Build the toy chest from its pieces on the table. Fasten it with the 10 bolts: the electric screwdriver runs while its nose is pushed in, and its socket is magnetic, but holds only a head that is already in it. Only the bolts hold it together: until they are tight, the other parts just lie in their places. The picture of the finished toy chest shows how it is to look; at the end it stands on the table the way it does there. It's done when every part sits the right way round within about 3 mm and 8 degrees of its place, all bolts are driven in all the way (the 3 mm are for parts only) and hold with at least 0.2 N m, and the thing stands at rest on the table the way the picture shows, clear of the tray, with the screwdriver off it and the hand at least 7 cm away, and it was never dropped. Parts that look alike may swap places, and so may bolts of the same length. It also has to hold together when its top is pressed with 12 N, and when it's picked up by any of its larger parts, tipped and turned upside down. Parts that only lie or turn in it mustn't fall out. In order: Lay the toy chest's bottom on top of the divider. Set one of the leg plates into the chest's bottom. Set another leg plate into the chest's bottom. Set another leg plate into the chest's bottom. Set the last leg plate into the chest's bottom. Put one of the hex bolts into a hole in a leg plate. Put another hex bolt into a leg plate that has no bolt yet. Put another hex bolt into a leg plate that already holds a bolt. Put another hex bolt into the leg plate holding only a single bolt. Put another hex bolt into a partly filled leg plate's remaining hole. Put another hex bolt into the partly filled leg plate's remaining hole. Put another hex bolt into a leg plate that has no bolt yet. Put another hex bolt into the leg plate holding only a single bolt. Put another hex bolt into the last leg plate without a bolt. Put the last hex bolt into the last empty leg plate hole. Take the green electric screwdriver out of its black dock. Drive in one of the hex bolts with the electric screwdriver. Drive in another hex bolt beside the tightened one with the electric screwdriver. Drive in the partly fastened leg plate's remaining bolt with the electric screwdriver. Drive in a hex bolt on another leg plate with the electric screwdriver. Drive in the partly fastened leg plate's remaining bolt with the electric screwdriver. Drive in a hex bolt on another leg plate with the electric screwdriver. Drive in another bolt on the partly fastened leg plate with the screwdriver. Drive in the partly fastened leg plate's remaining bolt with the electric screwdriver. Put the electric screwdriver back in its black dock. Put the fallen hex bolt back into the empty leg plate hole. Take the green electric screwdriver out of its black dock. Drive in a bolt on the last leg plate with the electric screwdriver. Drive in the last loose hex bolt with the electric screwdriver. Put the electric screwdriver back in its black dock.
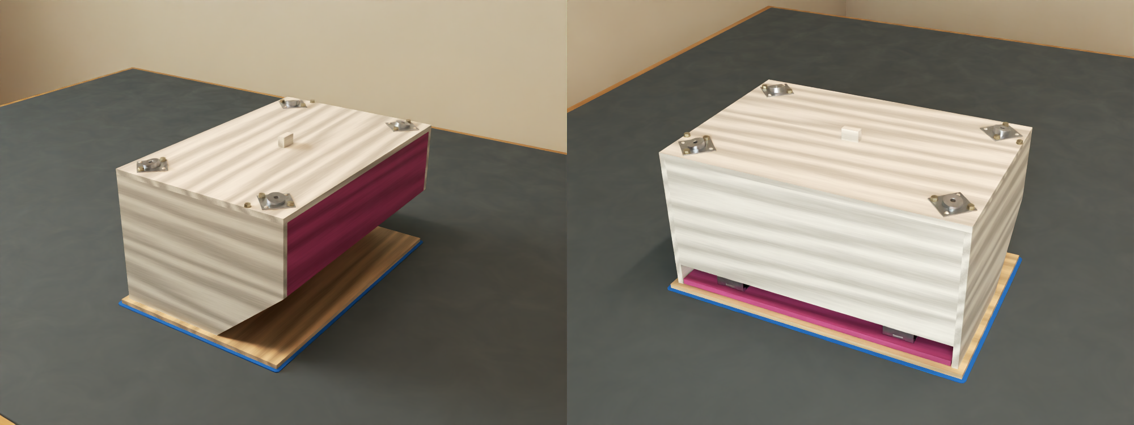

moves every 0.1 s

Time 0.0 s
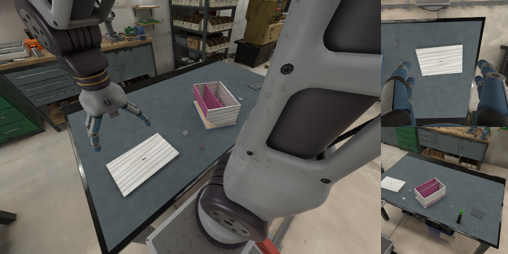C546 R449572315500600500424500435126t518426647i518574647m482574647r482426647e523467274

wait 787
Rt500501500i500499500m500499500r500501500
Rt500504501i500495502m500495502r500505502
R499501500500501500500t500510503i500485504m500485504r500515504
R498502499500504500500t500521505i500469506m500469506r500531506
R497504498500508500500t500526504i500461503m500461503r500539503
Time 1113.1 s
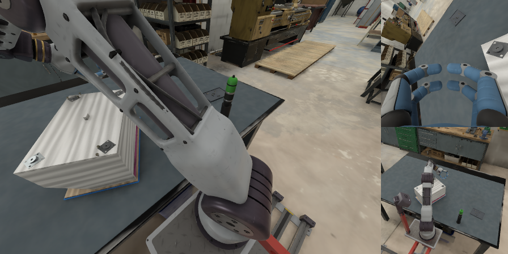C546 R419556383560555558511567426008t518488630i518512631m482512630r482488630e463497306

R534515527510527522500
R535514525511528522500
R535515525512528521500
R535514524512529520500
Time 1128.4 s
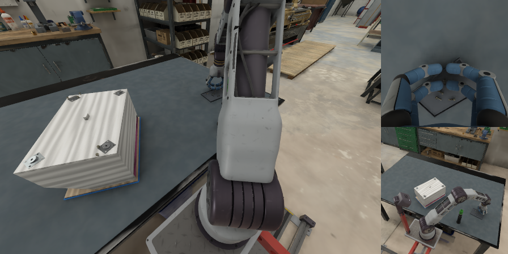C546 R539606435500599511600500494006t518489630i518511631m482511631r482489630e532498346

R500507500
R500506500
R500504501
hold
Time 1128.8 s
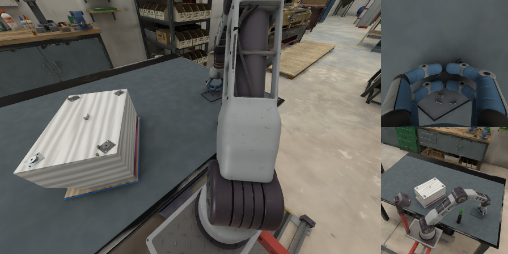C546 R539609435501599511600500493006t518489630i518511631m482511631r482489630e532498347

R500501500
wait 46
Rt500502500i500498500m500499500r500501500
Rt500505500i500495500m500495500r500504500
Rt500505500i500495500
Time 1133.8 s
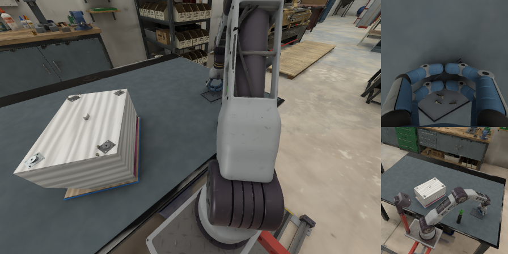C546 R539609435501599511600500493000t518492630i518508631m482509631r482491630e532498347

Rt500504500i500495500m500495500r500505500
Rt500499500i500499499m500498499r500501499
Rt500499499i500498498m500498498r500502498
Rr500502498
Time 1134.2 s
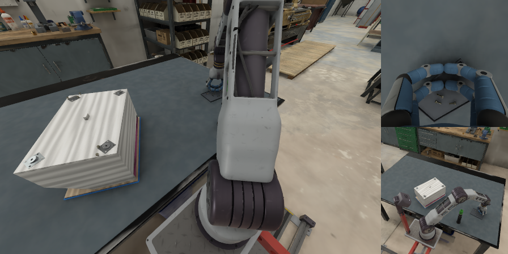C546 R539609435501599511600500493000t518492630i518506630m482508631r482491631e532498347

hold
Ri500499499
Rt500501500
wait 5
R500496500
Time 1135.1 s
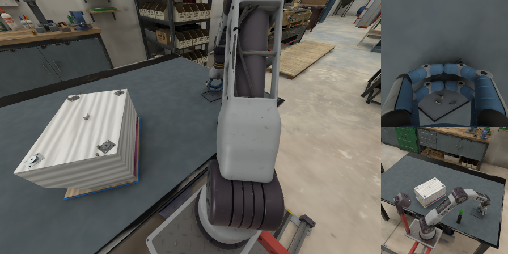C546 R539609435501599511600500493000t518492630i518506630m482508631r482491630e532498347

R500490500e500491500
R500487501
R500491501e500490502
hold
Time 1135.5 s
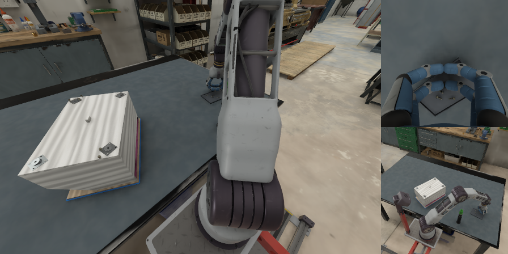C546 R538604436501599511600500493000t518492630i518506630m482508631r482491630e531494348

hold
hold
hold
R500500500
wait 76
Rm500497499
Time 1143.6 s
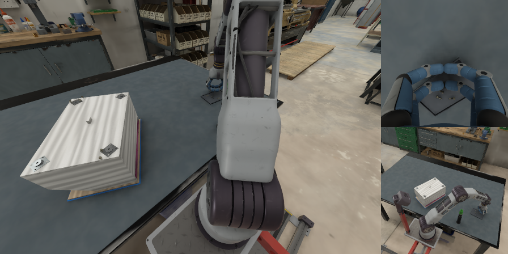C546 R538605436501599511600500493000t518492630i518506630m482508631r482491630e531495348

R499499499t500501499i500497498m500496498r500504498
R498498497500499501500
R493493491501496503500
R487489484502492507500i500498499
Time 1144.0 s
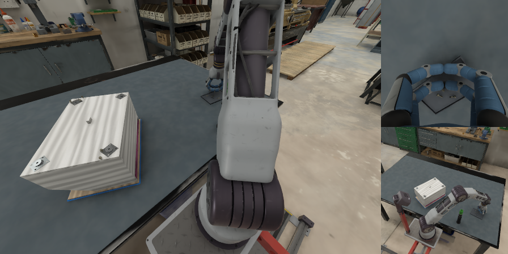C546 R537604435499599512600502495000t518492630i518506630m482508631r482491630e531493347

R479484475503488510500
R473483467503485513500
R468480461504483514500
R465480459504483515500
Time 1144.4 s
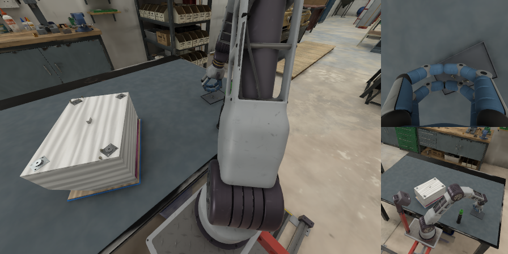C546 R526597423481597515597517515000t518492630i518506630m482508631r482491630e531484335

R464479458504483515500
R465480458503484514500
R466480458503484514500
R466481459503484514500
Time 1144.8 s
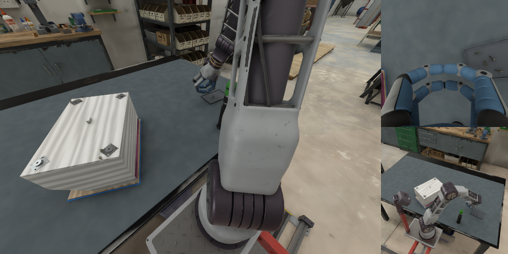C546 R511589406460591513587533537000t518492630i518506630m482508631r482491630e529476322

R467481459503484513500
R466481458503484513500
R466482456503485513500
R467482456503485513500
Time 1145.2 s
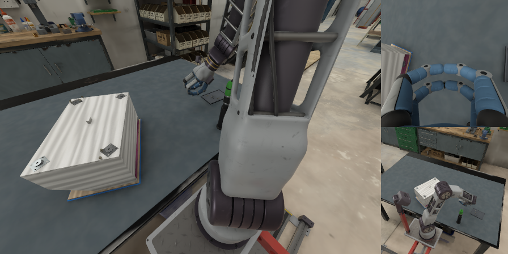C546 R497581389443582507570544556000t518492630i518506630m482508631r482491630e528472310

R468481456503485513500
R469481456503485513500
R468482456502485513500
R467482455502484513500
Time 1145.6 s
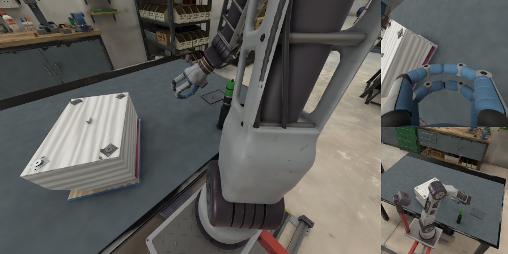C546 R484574371429571498549551570000t518492630i518506630m482508631r482491630e526469300

R467482456503484513500
R467482457503485513500
R468484458503485513500
R469485457503485512500
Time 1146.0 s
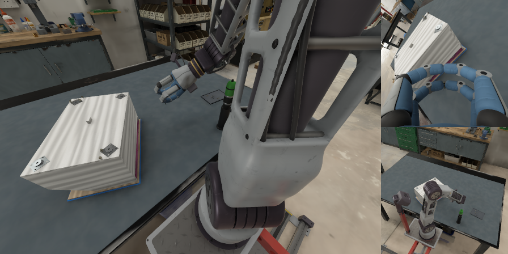C546 R471566353420558485524554581000t518492630i518506630m482508631r482491630e524467292

R468484456503485512500
R467483457503485512500
R467482457503485513500
R468483457502485513500
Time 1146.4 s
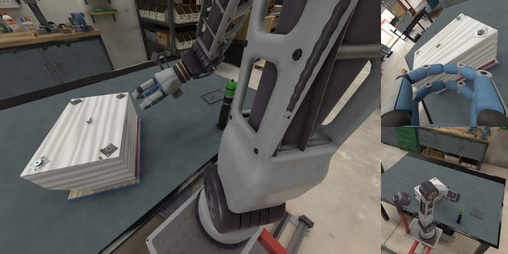C546 R458559335416546471499552586000t518492630i518506630m482508631r482491630e523466285

R468484456502485513500
R468485455503485513500
R468486454503485513500
R469487454503485513500
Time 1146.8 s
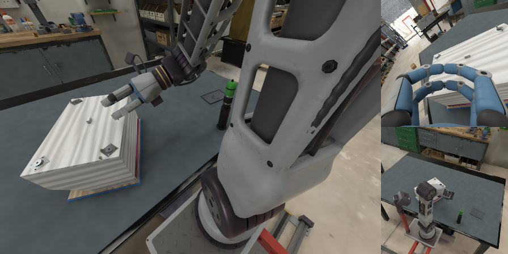C546 R445553316417533456473545585000t518492630i518506630m482508631r482491630e522466282

R469487455503484513500
R470487456503484513500
R470488456503484513500
R471489456503484513500
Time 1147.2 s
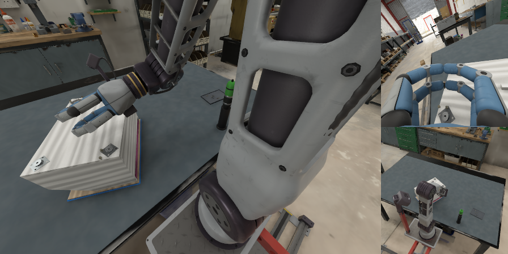C546 R433547298423521440448535578000t518492630i518506630m482508631r482491630e520466283

R470491456503484513500
R469491455503484513500
R468493455504483514500
R469495457504483515500
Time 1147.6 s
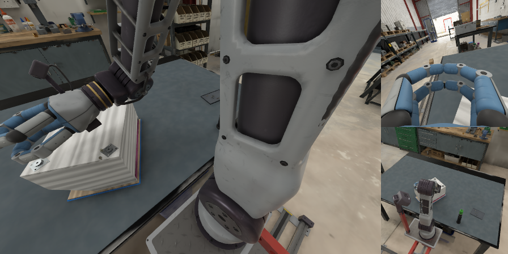C546 R421543279436512425427519565000t518492630i518506630m482508631r482491630e512467286

R471500461503484514500
R475505464503485512500
R480509472502489509500
R486510481501493506500
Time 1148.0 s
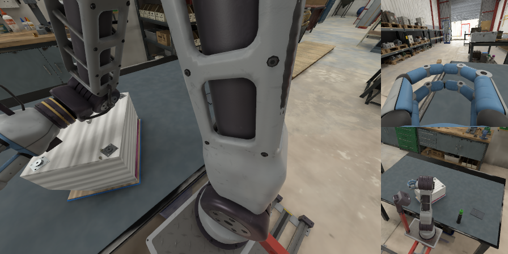C546 R411545265450506413413503550000t518492630i518506630m482508631r482491630e498470290

R493508490501496503500
R496506496
R499503499
hold
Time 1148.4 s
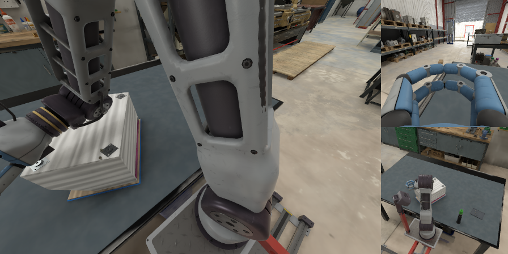C546 R409547262453505412412500547000t518492630i518506630m482508631r482491630e494472291

hold
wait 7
B500496500
B500486500
B500471500
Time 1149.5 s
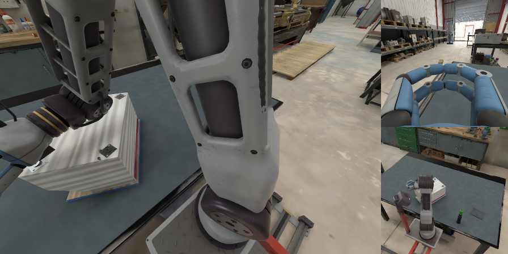C546 R410547263453506412412501547000t518492630i518506630m482508631r482491630e495472291

B500456500
B500445500
B500438500
B500435500
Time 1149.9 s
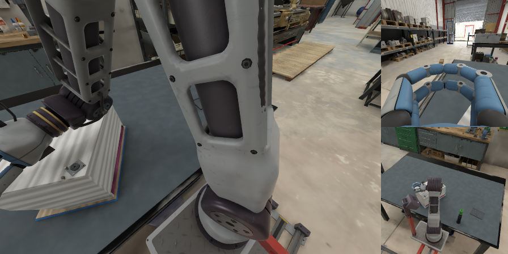C546 R413545261452505412412500548000t518492630i518506630m482508631r482491630e497470289

B500435500
B500440500
B501448500
B501460500
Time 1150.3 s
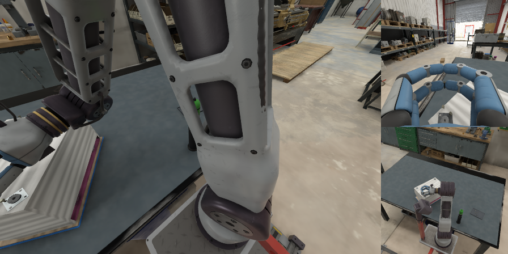C545 R412547265453505412412500547000t518492630i518506630m482508631r482491630e496472293

B500474500
B499489501
hold
hold
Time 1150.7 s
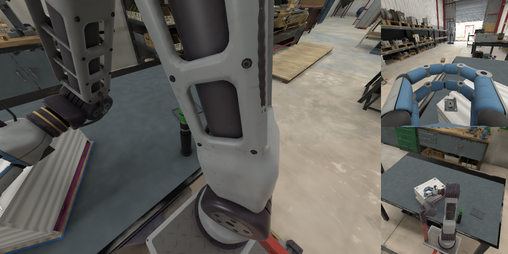C546 R412547260453506412412500547000t518492630i518506630m482508631r482491630e496472288

hold
hold
hold
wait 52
R500502500
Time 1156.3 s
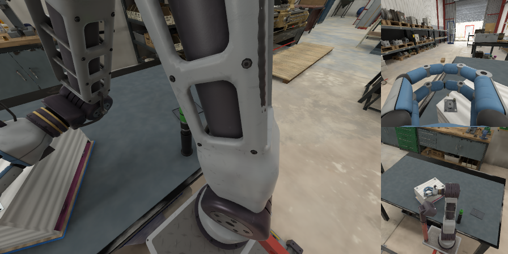C546 R412547260453505412412500548000t518492630i518506630m482508631r482491630e497472288

R500504500
R500509500
R500512500
R500514500
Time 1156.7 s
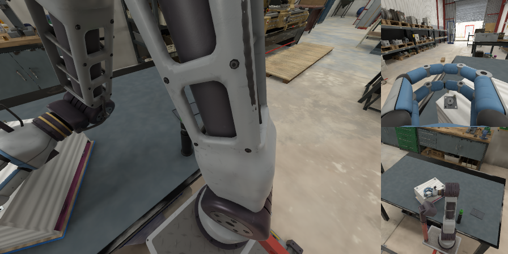C546 R412551260453505412412500548000t518492630i518506630m482508631r482491630e494473289

R500513500
R500510501
R500506501
R500503500
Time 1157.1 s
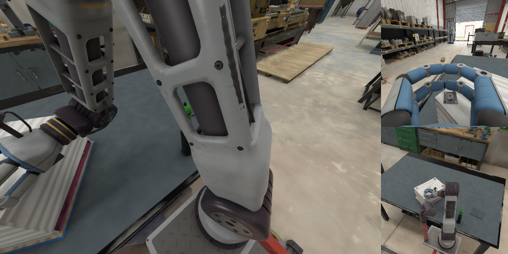C546 R412555260453505412412500548000t518492630i518506630m482508631r482491630e491474291

hold
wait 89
R501501501
R501502502
R502504503499500500500
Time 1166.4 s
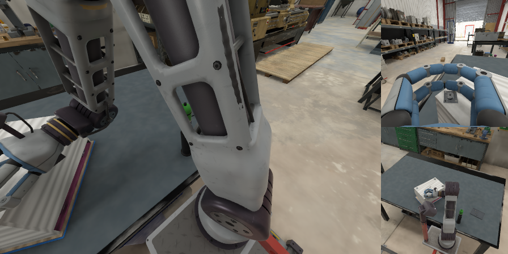C546 R412555260453505412412501548000t518492630i518506630m482508631r482491630e491474291

R502506504
R502508505499500501500
R502510505499500501500
R501510504
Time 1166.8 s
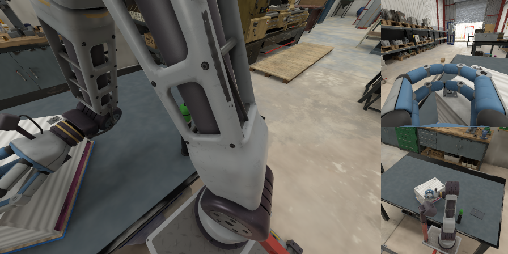C546 R413558262452504412412500548000t518492630i518506630m482508631r482491630e488476293

R501507502
R500504501
R500503500
R500502500
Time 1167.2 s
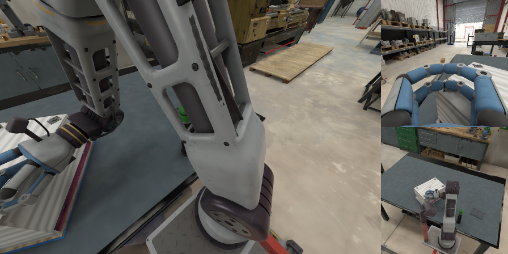C546 R413560263452503412412501548000t518492630i518506630m482508631r482491630e486477295

hold
hold
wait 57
R500502500
R500503500500500499500
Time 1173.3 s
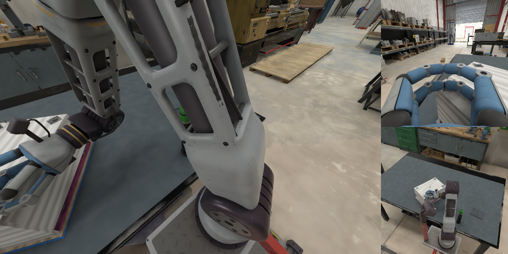C546 R413561263452504412412501548000t518492630i518506630m482508631r482491630e486477295

hold
hold
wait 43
R500501500
R500503500
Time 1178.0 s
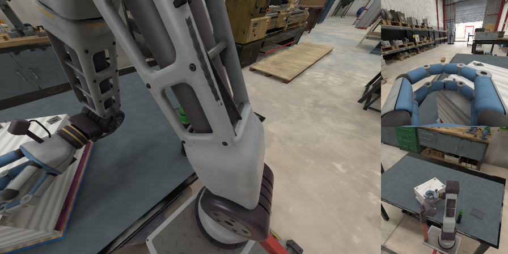C546 R413561263453504412412501548000t518492630i518506630m482508631r482491630e485477295

R500505500e500505500
hold
Ri500498499
Rt500501500
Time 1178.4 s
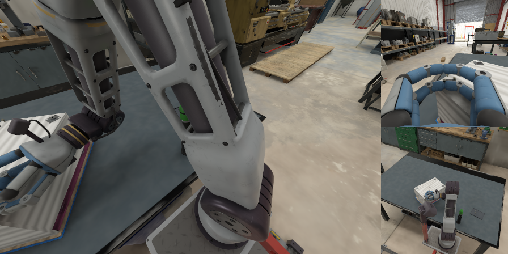C546 R413561263453504412412501548000t518493629i518504629m482507630r482493630e485477295

hold
Rt500501500
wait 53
R500498500
R500496500e500496500
R500496500
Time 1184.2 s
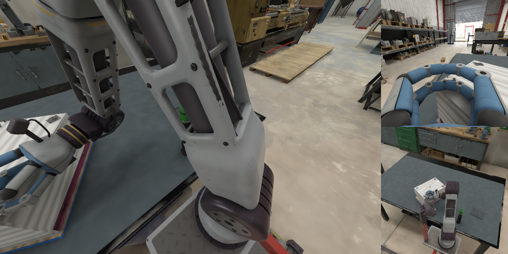C546 R413560263453504412412501548000t518493630i518504629m482507630r482493630e486477295

hold
hold
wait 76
R500499500
R500497500
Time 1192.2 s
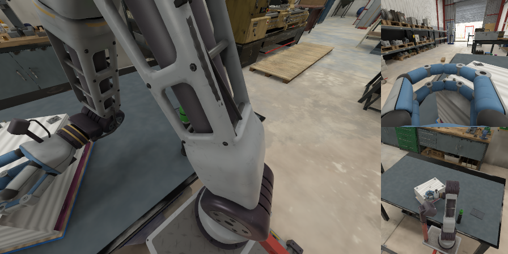C546 R413561263453504412412501548000t518493630i518504629m482507630r482493630e485477295

R501494501
R503491503501500499500
R507491509504500498500
R512493516507500497500
